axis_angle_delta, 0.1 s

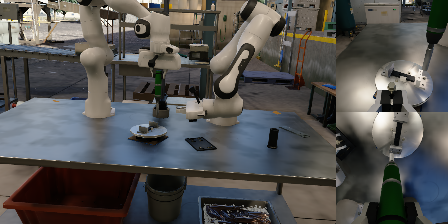R 354 11 1058, -1 -1 -100, -26 -96 1, 30. L 430 115 916, 0 -99 -11, -100 0 0, 3. Camera 1883 149 1309, -96 -6 -27, -7 100 4

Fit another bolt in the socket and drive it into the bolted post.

right position: 2.2 2.9 3.4; rotation: 0.41 -0.91 0.01 0.2; gripper: 0.0
left gripper: 0.0
